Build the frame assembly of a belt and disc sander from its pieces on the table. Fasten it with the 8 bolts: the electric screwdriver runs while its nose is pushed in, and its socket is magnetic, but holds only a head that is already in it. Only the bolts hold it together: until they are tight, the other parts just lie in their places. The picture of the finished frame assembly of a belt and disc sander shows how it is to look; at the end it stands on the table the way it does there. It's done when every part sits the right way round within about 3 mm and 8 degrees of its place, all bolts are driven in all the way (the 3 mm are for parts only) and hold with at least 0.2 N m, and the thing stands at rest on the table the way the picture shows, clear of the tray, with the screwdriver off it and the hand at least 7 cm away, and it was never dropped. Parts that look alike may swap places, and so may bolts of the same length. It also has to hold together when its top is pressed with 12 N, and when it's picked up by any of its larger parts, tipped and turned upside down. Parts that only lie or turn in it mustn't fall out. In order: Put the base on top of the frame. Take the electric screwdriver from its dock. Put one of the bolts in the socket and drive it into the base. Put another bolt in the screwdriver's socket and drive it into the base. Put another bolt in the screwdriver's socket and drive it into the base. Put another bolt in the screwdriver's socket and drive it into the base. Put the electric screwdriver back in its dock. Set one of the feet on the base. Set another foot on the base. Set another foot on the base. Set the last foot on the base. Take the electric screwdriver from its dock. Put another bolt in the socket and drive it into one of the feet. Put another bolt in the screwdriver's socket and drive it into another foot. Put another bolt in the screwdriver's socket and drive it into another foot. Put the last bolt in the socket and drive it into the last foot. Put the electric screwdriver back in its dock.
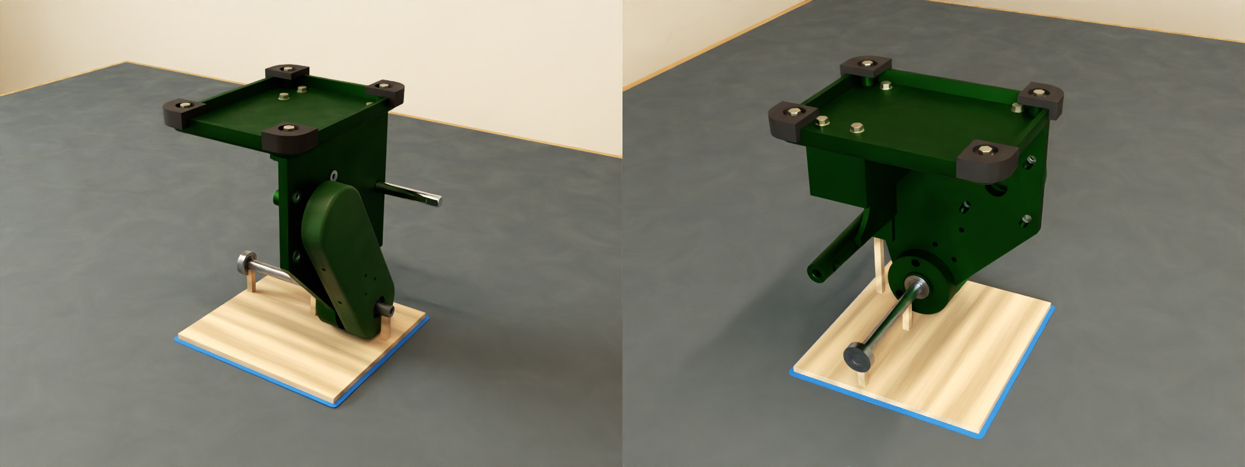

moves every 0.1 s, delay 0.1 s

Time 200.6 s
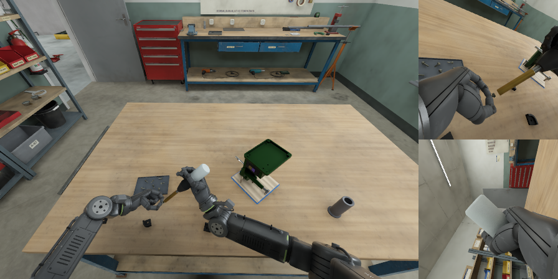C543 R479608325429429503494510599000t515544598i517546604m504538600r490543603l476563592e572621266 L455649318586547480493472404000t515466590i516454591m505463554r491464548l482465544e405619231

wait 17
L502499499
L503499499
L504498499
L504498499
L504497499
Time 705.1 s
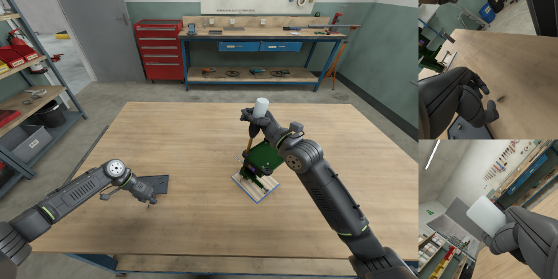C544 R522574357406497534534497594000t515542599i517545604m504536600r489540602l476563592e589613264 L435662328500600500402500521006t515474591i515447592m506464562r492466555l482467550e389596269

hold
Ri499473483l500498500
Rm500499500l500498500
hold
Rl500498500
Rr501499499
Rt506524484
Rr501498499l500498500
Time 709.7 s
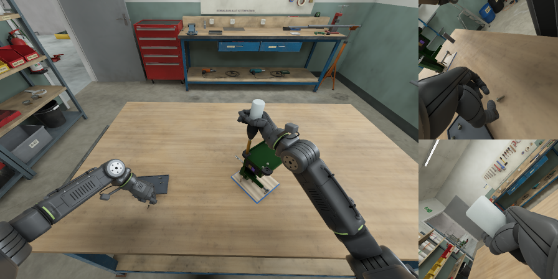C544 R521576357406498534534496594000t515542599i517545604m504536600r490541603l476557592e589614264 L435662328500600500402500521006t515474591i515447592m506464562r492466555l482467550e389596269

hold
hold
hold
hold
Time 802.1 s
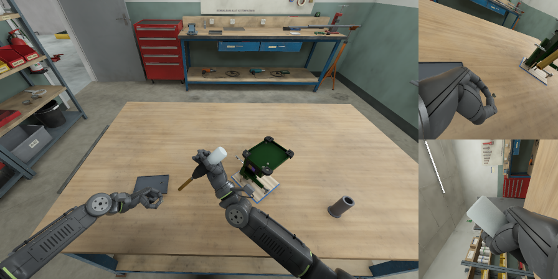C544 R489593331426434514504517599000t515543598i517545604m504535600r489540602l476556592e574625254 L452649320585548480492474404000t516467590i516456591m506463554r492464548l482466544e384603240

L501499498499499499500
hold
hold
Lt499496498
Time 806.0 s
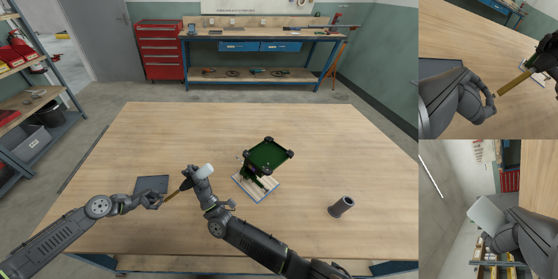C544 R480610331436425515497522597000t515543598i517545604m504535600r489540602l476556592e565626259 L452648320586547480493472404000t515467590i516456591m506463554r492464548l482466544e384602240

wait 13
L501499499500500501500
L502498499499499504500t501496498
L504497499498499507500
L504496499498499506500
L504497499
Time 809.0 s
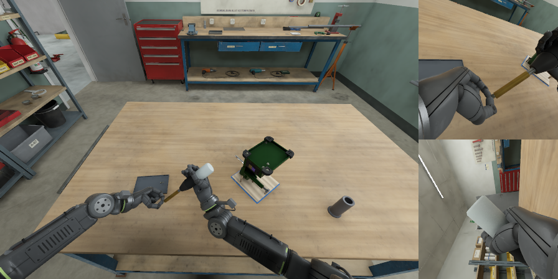C544 R480610331436425515497522597000t515543598i517545604m504535600r489540602l476556592e566626259 L454647320583552480496469405000t515467590i516456591m506463554r492464548l482466544e383600242

hold
L502500499
hold
L501499500
hold
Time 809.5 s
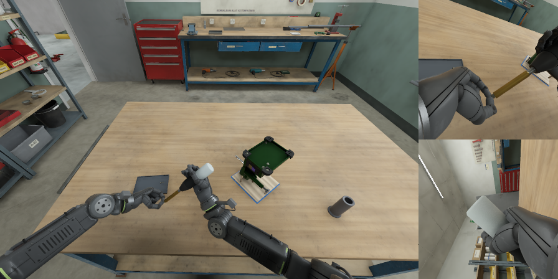C544 R480610331436425515497522597000t515543598i517545604m504535600r489540602l476556592e566626259 L454647320583552480496469405000t515467590i516456591m506463554r492464548l482466544e383600242

L501498500
L501498499
L501497499
hold
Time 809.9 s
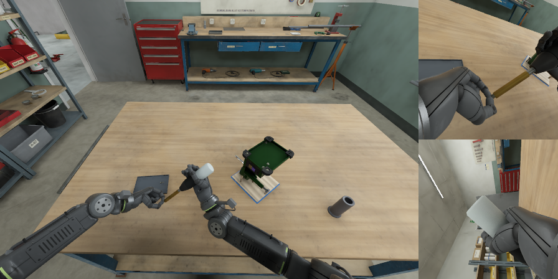C544 R480610331436425515497522597000t515543598i517545604m504535600r489540602l476556592e566626259 L454647320583552480496469405000t515467590i516456591m506463554r492464548l482466544e383600242

hold
hold
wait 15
L501500499
L499501498
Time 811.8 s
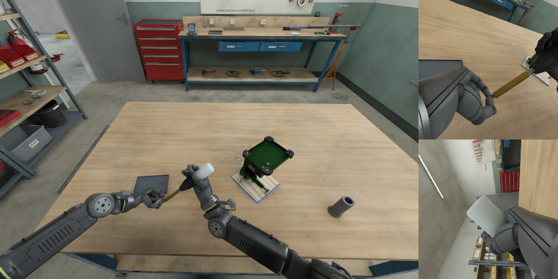C544 R480610331436425515497522597000t515543598i517545604m504535600r489540602l476556592e566626259 L454647320583552480496469405000t515467590i516455591m506463554r492464548l482466544e383600242

L498503498
L496504497
L497503498
hold
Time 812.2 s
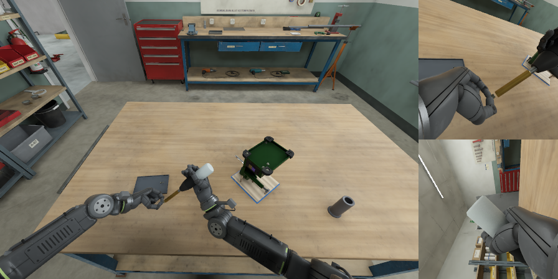C544 R480610331436425515497522597000t515543598i517545604m504535600r489540602l476556592e565626259 L453648320583552480496469405000t515467590i516456591m506463554r492464548l482466544e383600241

L500500499
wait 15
Lt500496497
hold
L502499499501500498500
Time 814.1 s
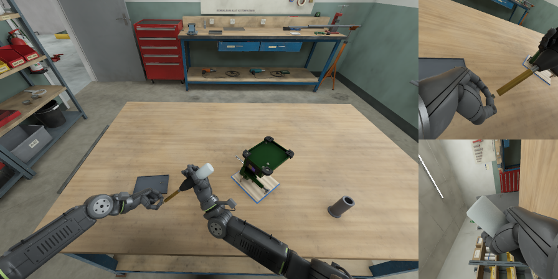C544 R480610331436425515497522597000t515543598i517545604m504535600r489540602l476556592e565626259 L452648320583552480496469405000t515467590i516456591m506463554r492464548l482466544e383600241

L503498499502501495500
L504498499502501494500
L504497499502500496500
L504497499
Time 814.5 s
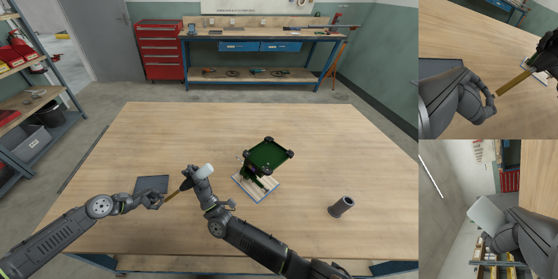C544 R480610331436425515497522597000t515543598i517545604m504535600r489540602l476556592e565626259 L453648320585548480494471404000t515467590i516456591m506463554r492464548l482466544e384602240

hold
hold
L501498499
hold
hold
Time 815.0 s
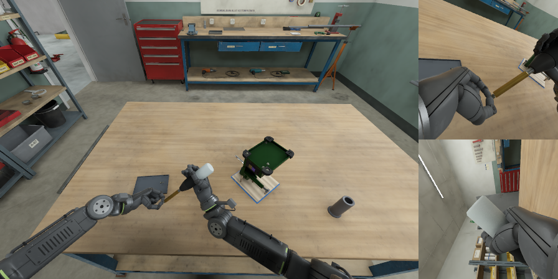C544 R480610331436425515497522597000t515543598i517545604m504535600r489540602l476556592e565626259 L454647320586548481494472404000t515467590i516456591m506463554r492464548l482466544e384602240

hold
L501500499
hold
L502500499
L502500500
hold
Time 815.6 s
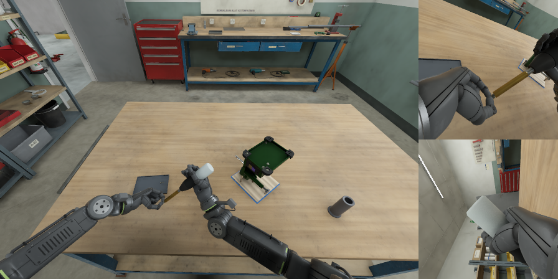C544 R480610331436425515497522597000t515543598i517545604m504535600r489540602l476556592e565626259 L454647320586548481494472404000t515467590i516456591m506463554r492464548l482466544e384602240

hold
L500499500
L500498500
hold
L501498499
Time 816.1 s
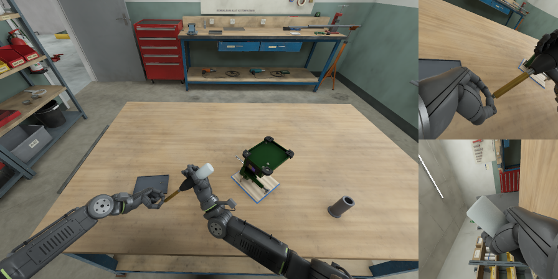C544 R480610331436425515497522597000t515543598i517545604m504535600r489540602l476556592e565626259 L454647320586548481494472404000t515467590i516456591m506463554r492464548l482466544e384602241

L502498498
Lt501496498
L502499498
hold
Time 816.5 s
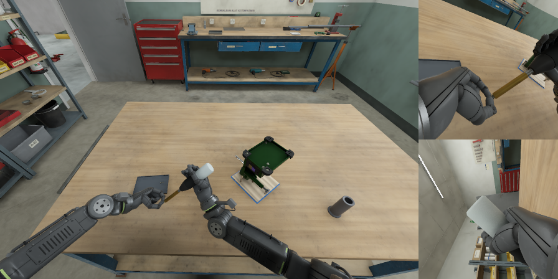C544 R480610331436425515497522597000t515543598i517545604m504535600r489540602l476556592e565626259 L454647320586548481494472404000t515467590i516456591m506463554r492464548l482466544e384602241

hold
hold
hold
hold
L501499499
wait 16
L501499500t500497498i500502499
Lt500499500i500501500
L502499500t500501500i500499500
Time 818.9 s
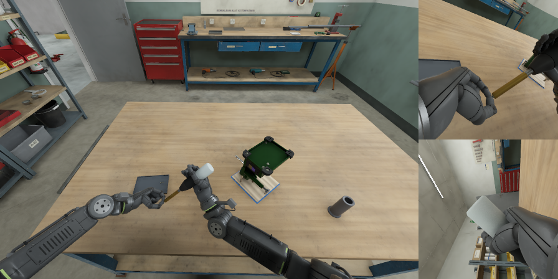C544 R480610331436425515497522597000t515543598i517545604m504535600r489540602l476556592e565626259 L454647320586548481494472404000t515467590i516456591m506463554r492464548l482466544e384602241

L502499499t500502500i500498500
Lt500502500
Li500497500m500500501r500500501l500500501
L500499499t500503500i499496500m500501504r500502502l500500502
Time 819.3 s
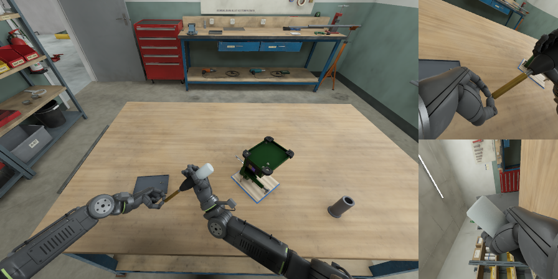C544 R480610331436425515497522597000t515543598i517545604m504535600r489540602l476556592e565626259 L455647320586548481494472404000t515469590i516453591m506463554r492464549l482466544e384602241

L498499499t499503500i499495500m500501506r500501502l500500503
L495499499t499503500m500500506
R503497500 L492499500t499503500i499497500r500500502l500500502
R506494501 L488499501500500502500m500500502
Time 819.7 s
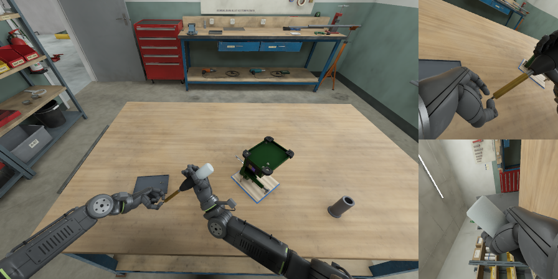C544 R480610331436425515497522597000t515543598i517545604m504535600r489540602l476556592e566626259 L453647320586548481494472404004t515472590i515448591m506464560r492465551l482466547e383601241

R513487502500500498500 L486498504501499505500m500500502l500500501
R521480504501501496500 L485498507501499509500t500501500r500500502l500500501
R531470507501502492500 L488498512502498513500
R539463509502503490500 L490498516502498517500
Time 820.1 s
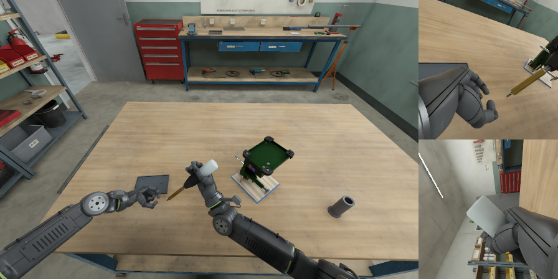C544 R486605332433427515499522598000t515543598i517545604m504535600r489540602l476556592e572624258 L448647323581555482497472404006t514474590i515447591m506464562r492466553l482466548e382599242

R545457512502504487500 L493498520503497521500r500501502l501501502
R548453513502505486500 L494498523503496523500
R548450514502505485500 L495498523504496523500
R548449514502504485500 L494499523504495523500r500500501
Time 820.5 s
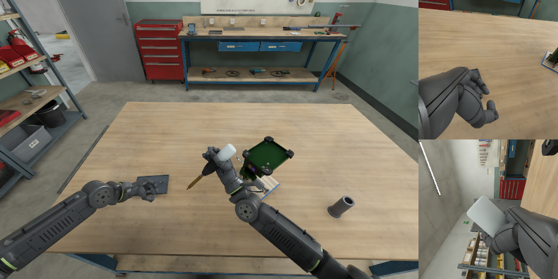C544 R500591337423439518507520598000t515543598i517545604m504535600r489540602l476556592e581622253 L445647330566574486507476403006t514474590i515447591m506464562r492467555l482467550e382598248

R548449514503504485500e490508484 L494502523504495524500
R550451514503505485500 L494506523504495524500
R552455514502506484500 L494511523504496524500
R554460515502506484500 L495514523503496523500
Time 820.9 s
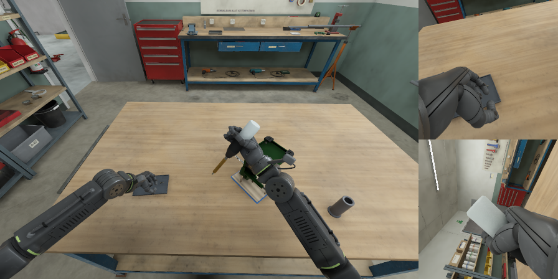C544 R516575343414453520515515598000t515543598i517545604m504535600r489540602l476556592e579624250 L442649339544589493518483403006t514474590i515447591m506464562r492466556l482467550e387602255

R556468516502506483500l499500500 L496516523503496524500
R557475516502506483500 L496517522503496524500
R559484517502506482500 L496517521504496523500
R560490517502506481500l501500500 L497515519503497521500
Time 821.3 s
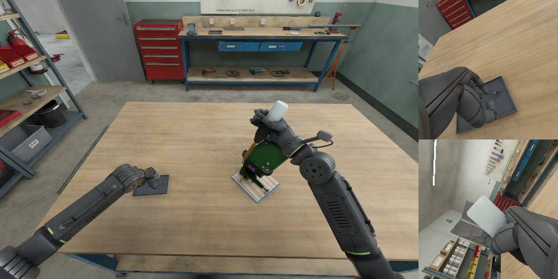C544 R535567348408471525523509597000t515543598i517545604m504535600r489540602l475556592e593614254 L440655346519598497526492404006t514474590i515447591m506464562r492466556l482467550e395607262

R561494518503506481500l501499500 L497513516503497518500
R558497517503506482500 L498511512502498515500
R551501515502505484500l501500500
R540505512501504487500
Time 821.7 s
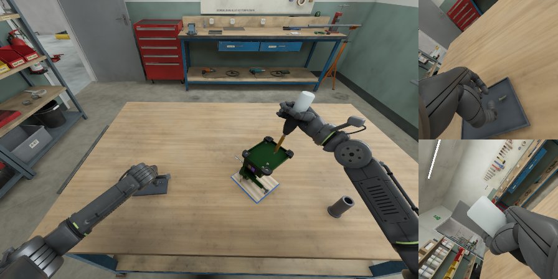C544 R552567354405487530530501595000t515543598i517545604m504535600r489540602l475556592e605604253 L438659351502600500529499404006t514474590i515447591m506464562r492466556l482467550e400610266

R527507507501503490500
R515507504 L499500499
R507505501r501500500l499500500
hold
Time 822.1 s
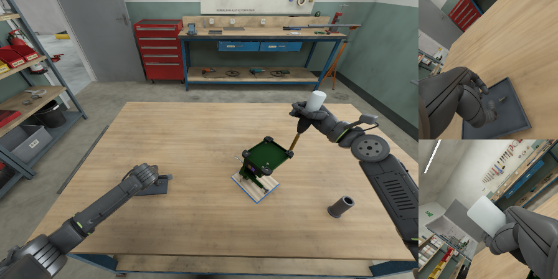C544 R561570357405497533533497594000t515543598i517545604m504535600r490540602l476557592e607602253 L438659352500600500529500404006t514474590i515447591m506464562r492466556l482467550e401610267

R500500499500501499500
Rr500499500l501499500
hold
R499499498500500499500
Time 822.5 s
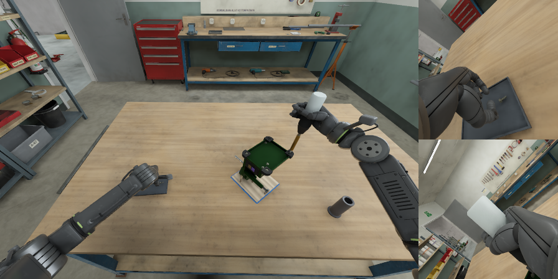C544 R561570358406497533533496594000t515543598i517545604m504535600r490540603l476556592e607602253 L438659352500600500529500404006t514474590i515447591m506464562r492466556l482467550e401610267

hold
Rr499500500
hold
hold
Rl499500500
Rr501500500
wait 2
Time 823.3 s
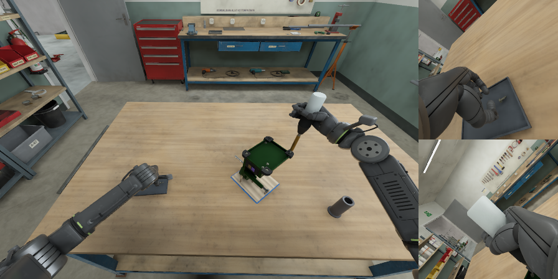C544 R561571357406497533533496594000t515543598i517545604m504535600r490540602l475556592e607602253 L438659352500600500529500404006t514474590i515447591m506464562r492466556l482467550e401610267

Rr500499499l501499500
Rr500498499
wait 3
Rr500500501
hold
Rr500501500
Rr500501500
hold
Rt508525482r500498499
L501503500500498500500t500498500i500501500r500500499l500500499
L504508500500496500500t501497499i501503499m500500498r500500498l500500498
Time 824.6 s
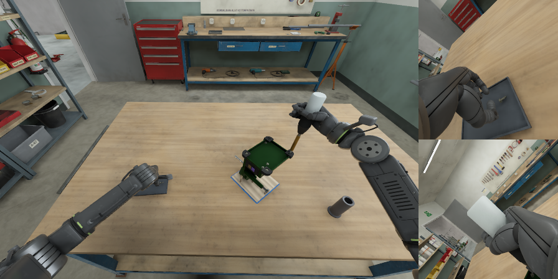C544 R561571357406497533533496594000t515543598i517545604m504535600r489540602l476556592e607602253 L438659352500600500529500404006t514474590i515447591m506464562r492466556l482467550e401610267

L507513501500495500500t501496499i501504499m500500497r500500497
L509517501500494500500l500500498
L508516501500495500500t499501501i499498501m500500502r500500502l500500501
L505514500t499502501r500500502e510504504
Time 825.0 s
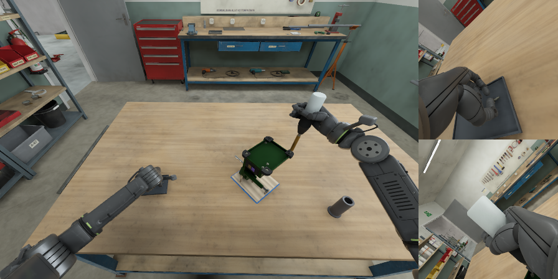C544 R562571357406497533533496594000t515543598i517545604m504535600r489540602l476556592e607602253 L441665352500600500535500406001t515471590i516451591m506464560r492467553l482467548e406613268

L502509499501498500500
hold
Lt500501500
hold
